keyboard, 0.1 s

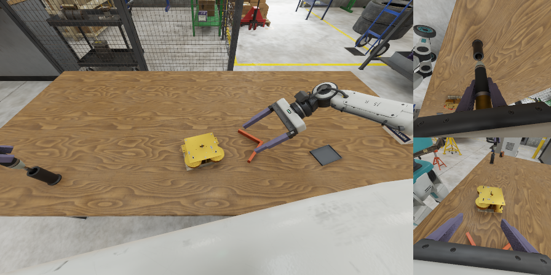R 177 446 327, -75 64 -16, -21 0 98, 110. L -616 380 214, 43 82 38, -67 0 74, 32. Base. Head -12 54. Camera 575, 0 81 59, 100 0 0

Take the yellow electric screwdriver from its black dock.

L> r14 x10
